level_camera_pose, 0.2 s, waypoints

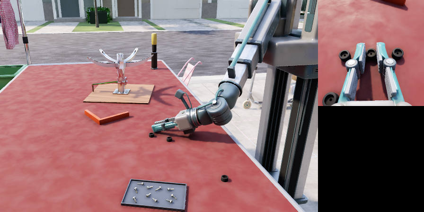R -4 436 922, -87 38 31, 33 1 94, 18. Base. Camera 456, 0 36 93, 100 0 0
R499609481413538531533501594018 B500500500

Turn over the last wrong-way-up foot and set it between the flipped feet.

R499609481413538531533500594027
